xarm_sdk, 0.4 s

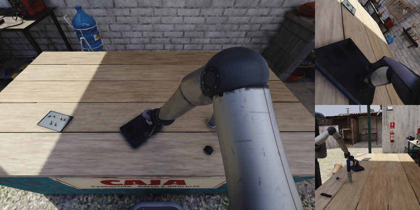R 485 45 41, 5 2 -100, 77 64 6, 0, tips 12 33 104, 20 43 106, 5 44 105, -9 36 47. Base. Head 0 50. Camera 128 -1 605, 64 0 -77, 0 -100 0
arm.set_servo_cartesian([484.9, 44.6, 40.7, 176.8, 1.1, 129.9])
arm.set_gripper_position(0)
arm.move_thumb(12.4, 33.1, 104.3)
arm.move_index(20.0, 42.9, 105.7)
arm.move_middle(5.3, 43.8, 105.4)
arm.move_ring(-8.6, 35.7, 47.1)
base.move(0.0, 0.0, 0.0)
head.move(0.0, 49.9)

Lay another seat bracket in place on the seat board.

arm.set_servo_cartesian([483.1, 41.1, 39.7, 175.7, -0.1, 130.7])
arm.move_thumb(13.6, 43.9, 100.4)
arm.move_index(18.7, 37.6, 103.3)
arm.move_middle(4.8, 38.6, 102.5)
arm.move_ring(-8.6, 35.0, 47.3)
